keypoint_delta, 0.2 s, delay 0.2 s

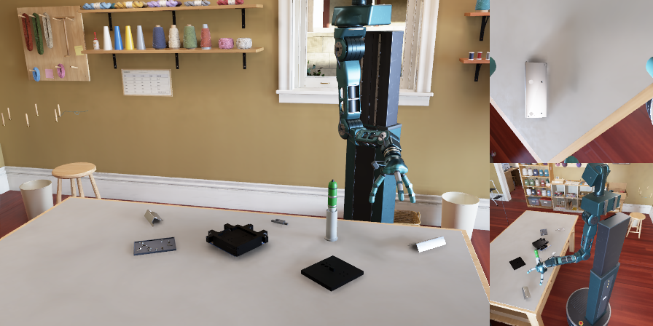R 535 656 1570, -3 90 -43, 7 43 90, 148, tips 0 -87 151, 75 43 151, -75 43 151. Base. Camera 1548, -1 30 95, 100 3 0

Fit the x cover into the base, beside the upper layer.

R504500500505501500501500500t500500500i500500500m500500500 B600512641
